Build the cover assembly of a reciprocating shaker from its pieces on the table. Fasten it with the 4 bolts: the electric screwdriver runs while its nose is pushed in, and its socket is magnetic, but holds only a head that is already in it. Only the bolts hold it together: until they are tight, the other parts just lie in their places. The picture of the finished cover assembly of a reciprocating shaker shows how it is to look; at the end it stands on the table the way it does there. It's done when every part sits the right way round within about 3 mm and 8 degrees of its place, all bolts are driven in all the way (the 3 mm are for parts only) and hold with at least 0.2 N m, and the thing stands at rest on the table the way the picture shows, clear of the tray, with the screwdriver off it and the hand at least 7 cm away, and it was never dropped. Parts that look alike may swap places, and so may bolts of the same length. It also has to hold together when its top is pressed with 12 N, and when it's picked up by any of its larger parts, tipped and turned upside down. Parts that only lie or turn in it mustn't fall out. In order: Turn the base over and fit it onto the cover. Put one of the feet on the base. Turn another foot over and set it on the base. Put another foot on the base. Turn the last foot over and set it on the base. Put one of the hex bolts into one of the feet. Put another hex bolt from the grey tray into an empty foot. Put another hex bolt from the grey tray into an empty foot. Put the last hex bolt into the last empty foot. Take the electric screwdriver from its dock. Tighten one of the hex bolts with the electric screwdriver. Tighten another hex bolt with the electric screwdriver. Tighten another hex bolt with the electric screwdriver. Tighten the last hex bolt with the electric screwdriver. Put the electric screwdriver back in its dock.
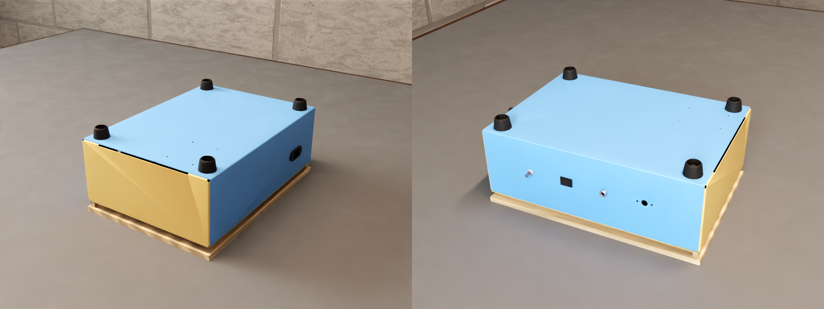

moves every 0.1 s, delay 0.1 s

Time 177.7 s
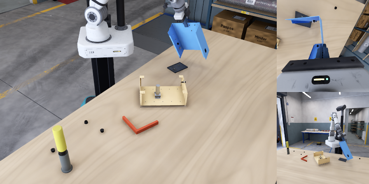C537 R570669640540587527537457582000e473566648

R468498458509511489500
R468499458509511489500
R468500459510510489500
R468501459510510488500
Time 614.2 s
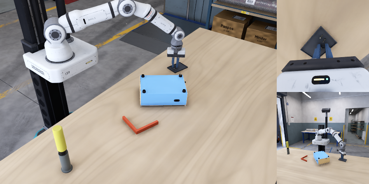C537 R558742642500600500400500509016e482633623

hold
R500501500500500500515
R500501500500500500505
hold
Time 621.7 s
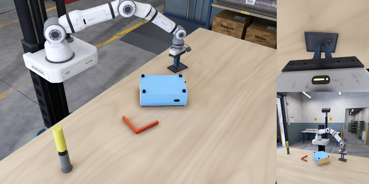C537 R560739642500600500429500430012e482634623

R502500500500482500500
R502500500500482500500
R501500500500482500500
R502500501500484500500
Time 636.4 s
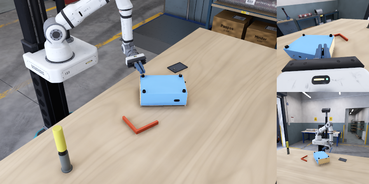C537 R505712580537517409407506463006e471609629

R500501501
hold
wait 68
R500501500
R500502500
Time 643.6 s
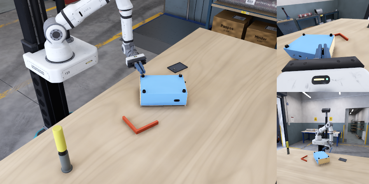C537 R505712580537517409407506463006e471610629

R500504500
R500504500
R499503500
hold
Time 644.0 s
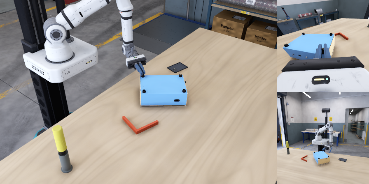C537 R505714580537517409407506463006e471611629

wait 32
R501500500
R501501500
hold
R500500500
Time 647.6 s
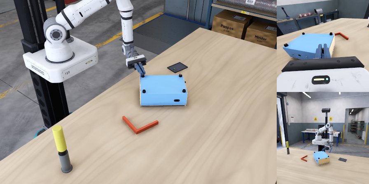C537 R505714580537517409407506463006e472612629

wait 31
R500500500500500500515
R500500500500500500505
hold
hold
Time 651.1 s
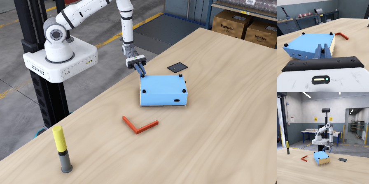C537 R506714580537517409407506463014e472612629

hold
hold
hold
hold
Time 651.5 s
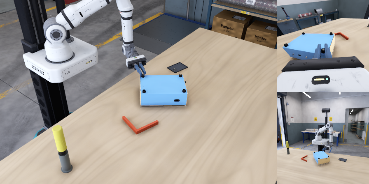C537 R506714580537517409407506463011e472612629

hold
hold
hold
hold
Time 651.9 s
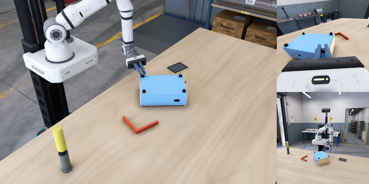C537 R506714580537517409407506463011e472612629

hold
hold
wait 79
R500497500
R500494501500500500510
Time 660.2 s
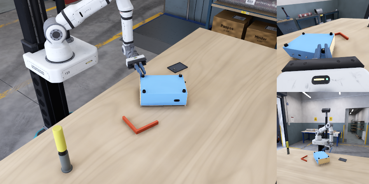C537 R506714580537517409407506463011e472612629

R502490503502500501500
R505486507504499503500
R511484512507499505500
R516486517511498506500
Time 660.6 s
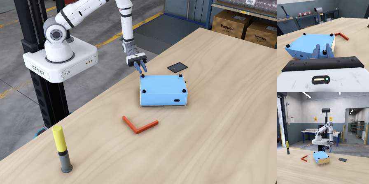C537 R507710581538520410407505463021e469607629

R522491522514497508500
R525496526515496509500
R527501528516496510500
R527506529516496510500
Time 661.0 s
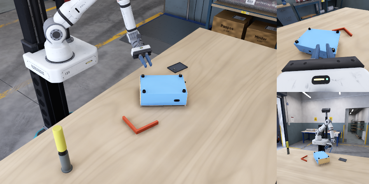C537 R515706589537540416408502460021e462596627

R527509530516496510500
R527512531516496510500
R526512530517496510500
R524512528517496510500
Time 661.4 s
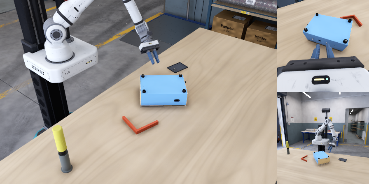C537 R526710602534562429411498455021e460594627

R523512527517496509500
R523514527516496509500
R523514528516496509500
R523514529516496510500
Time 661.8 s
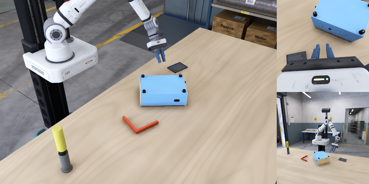C537 R535715613527581448413497450021e463596625

R523514528516496510500
R525515526516496510500
R525519525516497509500
R523523525517497509500
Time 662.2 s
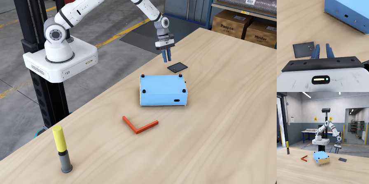C537 R545721625517593468417496445021e469604624

R520526523516496509500
R519527519515496509500
R514525514512497507500
R508522508509498505500
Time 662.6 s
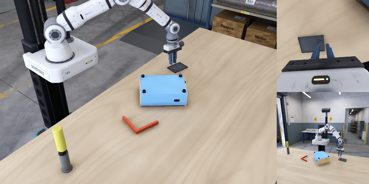C537 R553730633507599488420498441021e477619622

R503517504506499503500
R500511502
R500506501
R499502500
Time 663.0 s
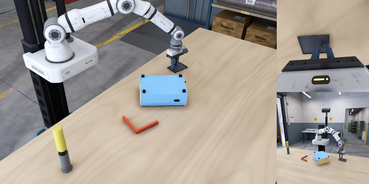C537 R557739636500600500421500439021e481628620

hold
hold
hold
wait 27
R500502500
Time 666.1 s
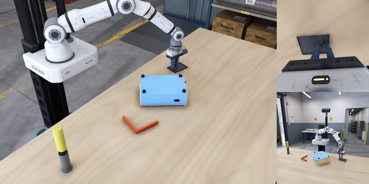C537 R556739636500600500421500439021e481628620

R500504501
R499507501
R499508501
R500507501
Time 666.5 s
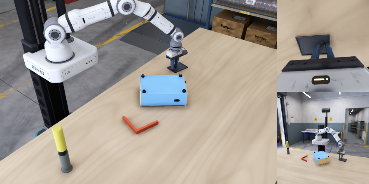C537 R556741637500600500421500439021e481629621

hold
R500501500
R500501500500499500489
hold
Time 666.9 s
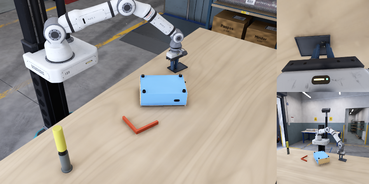C537 R556742637500600500421500439021e482630621

R499501500500500500500
R499501500
hold
R500501500500500500493
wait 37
R499499500
R500497501
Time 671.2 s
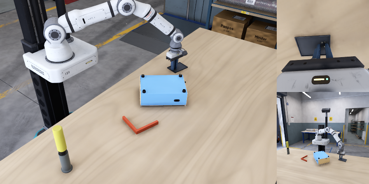C537 R556742637500600500421500438016e482630621

R500494504
R501493507
R501496510
R501501510
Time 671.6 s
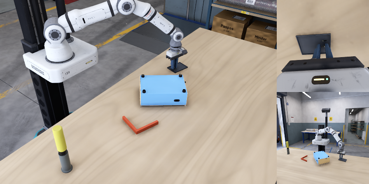C537 R556741638500600500421500438016e481629621

R500505507
R500506503
R500505501
hold
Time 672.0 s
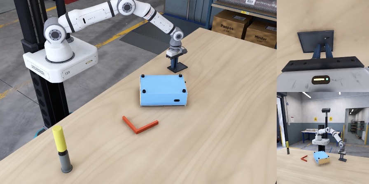C537 R556742641500600500421500438016e481631623

R500501500
R500501500500500500514
R500501500500500500505
hold
hold
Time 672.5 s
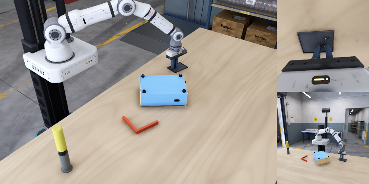C537 R557742641500600500421500438016e481632623

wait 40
R500500500
R500498500500501500500
R500496500500503500500
R500494500500506500491
R499495499500510500500
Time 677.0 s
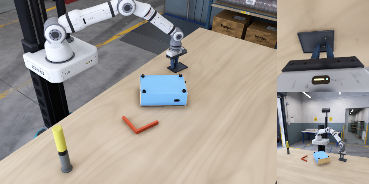C537 R557742642500600500420500440021e481631623

R499496499500514500500
R499497498500517500500
R499498498500518500500
R499499498500518501500
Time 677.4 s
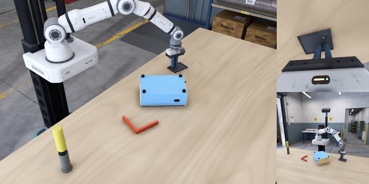C537 R556740641500600500412500452012e481630623

R499499498500518501500
R499499498500518500500
R499499499500518500500
R499499499500519500500
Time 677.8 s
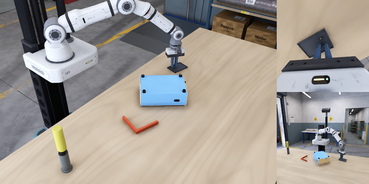C537 R556740640500600500402500480012e481629622

R499500499500519500500
R498500499500518500500
R498499499500518500500
R499500499500518500500
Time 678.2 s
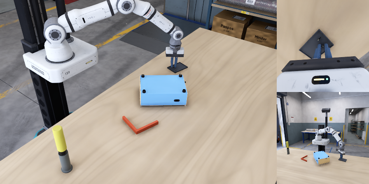C537 R555740640500600500400500506012e481628622

R500500498500518500500
R499500498500518500500
R499499499500518500500
R498499500500518500500
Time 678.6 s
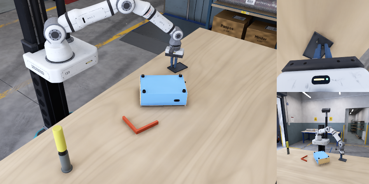C537 R555740639500600500404500529012e481628622

R499500500500518500500
R499500500500517500500
R499500500500514500500
R500500500500510500500
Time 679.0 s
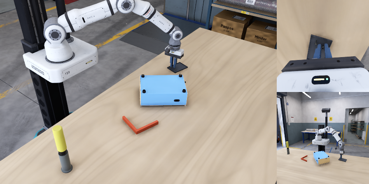C537 R555740639500600500416500555012e481627622

R500500500500506500500
R500500500500503500500
hold
hold
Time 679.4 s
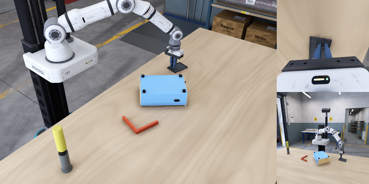C537 R555740639500600500423500563012e480627622

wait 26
R500500500
R500502500
R499504500
R499506500
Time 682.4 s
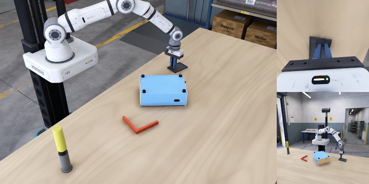C537 R555740639500600500423500563012e481628622

R499506500
R499505500
hold
hold
